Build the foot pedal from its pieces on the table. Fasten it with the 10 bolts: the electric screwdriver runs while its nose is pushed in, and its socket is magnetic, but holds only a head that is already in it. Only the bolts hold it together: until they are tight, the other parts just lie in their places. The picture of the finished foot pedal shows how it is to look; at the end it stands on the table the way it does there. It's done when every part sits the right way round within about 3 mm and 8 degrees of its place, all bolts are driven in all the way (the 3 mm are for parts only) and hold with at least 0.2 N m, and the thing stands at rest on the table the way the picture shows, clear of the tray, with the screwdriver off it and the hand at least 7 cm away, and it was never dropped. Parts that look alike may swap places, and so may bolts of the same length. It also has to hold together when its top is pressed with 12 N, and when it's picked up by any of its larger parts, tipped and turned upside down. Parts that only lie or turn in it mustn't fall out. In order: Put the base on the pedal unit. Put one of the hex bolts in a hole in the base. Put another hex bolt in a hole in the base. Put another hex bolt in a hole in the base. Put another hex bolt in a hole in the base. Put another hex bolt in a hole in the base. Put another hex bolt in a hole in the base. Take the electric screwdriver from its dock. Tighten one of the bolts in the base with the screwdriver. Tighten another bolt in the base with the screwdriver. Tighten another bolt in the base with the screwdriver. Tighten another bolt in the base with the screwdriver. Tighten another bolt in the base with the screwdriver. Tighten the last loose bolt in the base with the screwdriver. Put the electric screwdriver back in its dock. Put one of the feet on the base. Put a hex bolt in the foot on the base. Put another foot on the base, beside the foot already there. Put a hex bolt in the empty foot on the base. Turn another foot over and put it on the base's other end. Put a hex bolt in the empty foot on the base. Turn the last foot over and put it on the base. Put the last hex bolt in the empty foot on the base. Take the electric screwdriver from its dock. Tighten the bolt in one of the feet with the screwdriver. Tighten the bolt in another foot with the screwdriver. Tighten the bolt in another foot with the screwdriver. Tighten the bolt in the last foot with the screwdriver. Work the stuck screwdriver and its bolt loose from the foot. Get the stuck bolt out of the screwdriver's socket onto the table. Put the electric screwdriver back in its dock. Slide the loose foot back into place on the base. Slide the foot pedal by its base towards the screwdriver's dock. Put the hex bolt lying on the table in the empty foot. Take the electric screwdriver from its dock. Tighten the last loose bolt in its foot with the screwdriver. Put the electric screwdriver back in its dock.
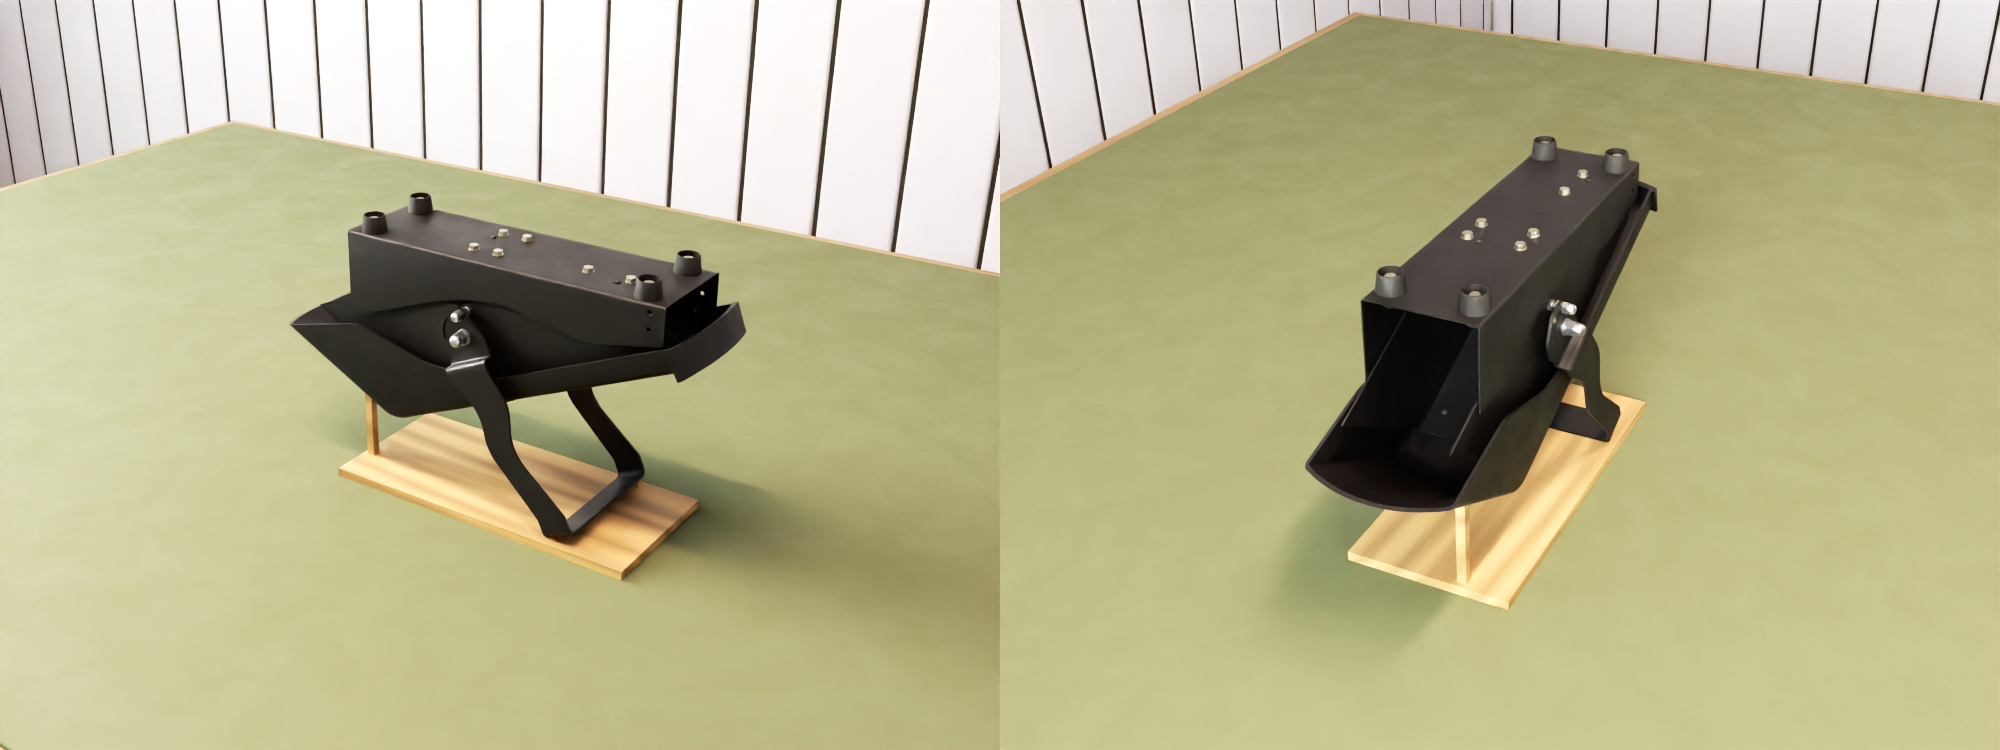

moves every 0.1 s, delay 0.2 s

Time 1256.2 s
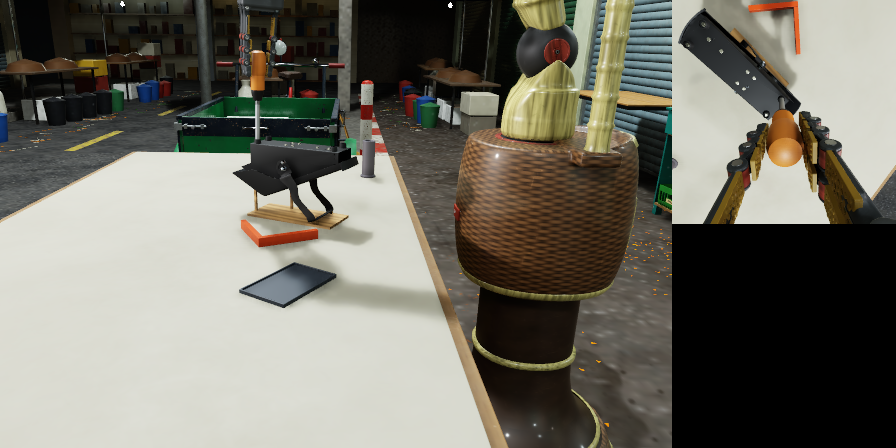C518 R458514571490599506407493463036e561408568

hold
hold
hold
R511525499
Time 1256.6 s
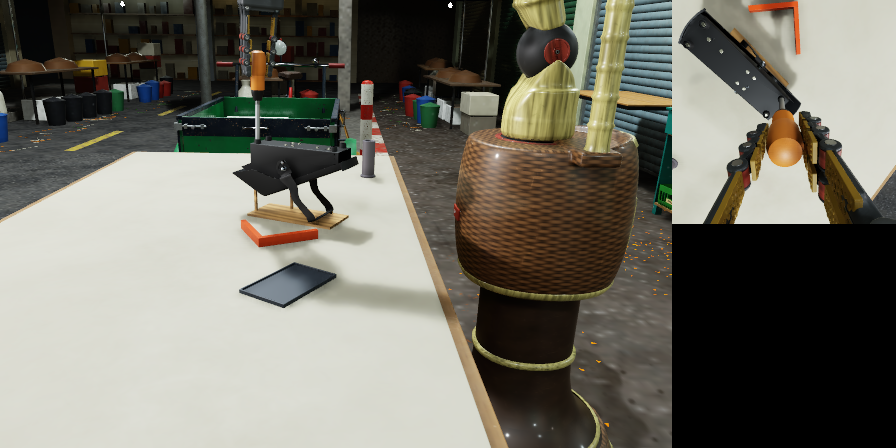C518 R458514571490599506407493463036e561408568

R510524498499500496500
R509523498
R508523498499500496500
R507522499
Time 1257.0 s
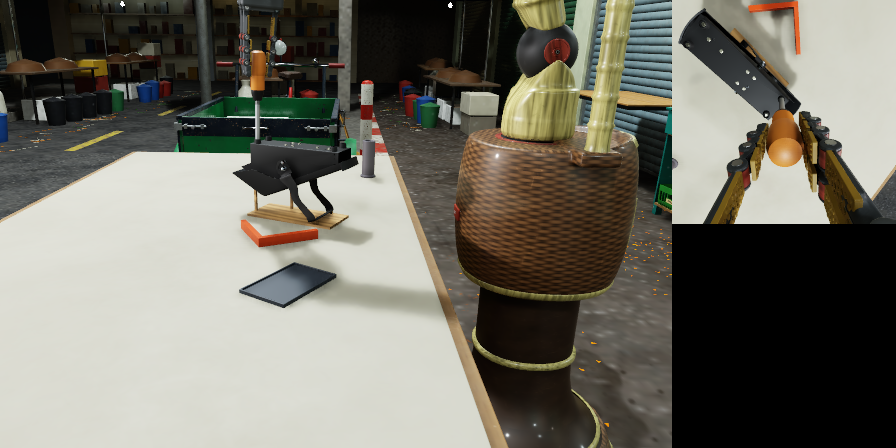C518 R458514571490599506407493463036e560408568

R506521499499500495500
hold
hold
hold
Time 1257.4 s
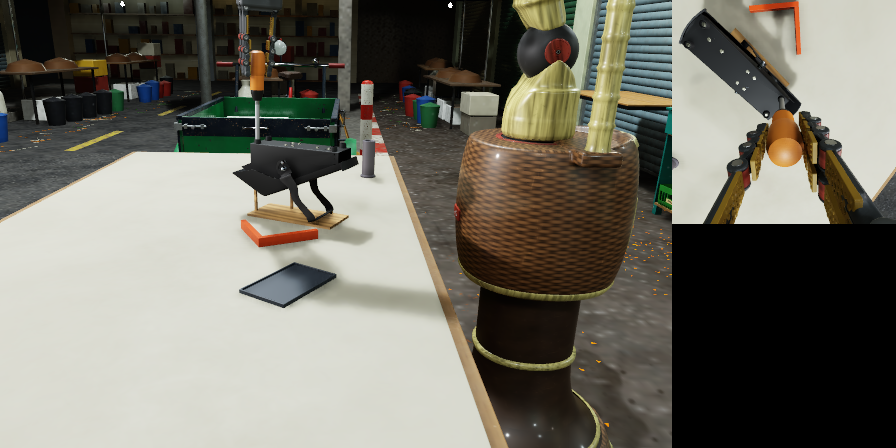C518 R458514571491599506407494463036e559409568

hold
hold
hold
hold
